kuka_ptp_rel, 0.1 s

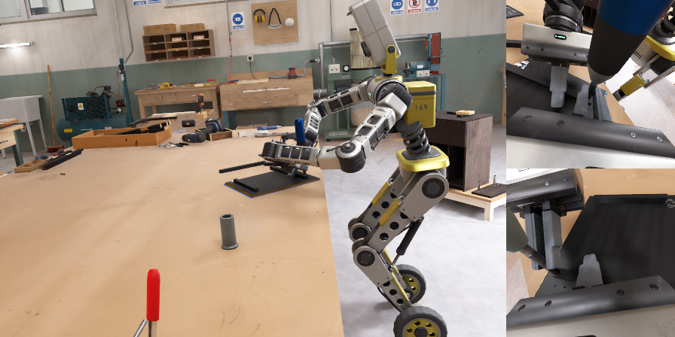R joints 72 19 -101 101 -148 30 47, 436 131 23, 36 73 -58, 90 -44 1, 0. L joints 46 43 -47 81 -62 100 -92, 386 157 57, -49 -71 -50, -82 57 -1, 10. Torso joints 312. Base. Camera 317 1846 521, 15 -95 -26, -99 -13 -8

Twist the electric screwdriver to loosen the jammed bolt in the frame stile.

L: GRIP(0.0)
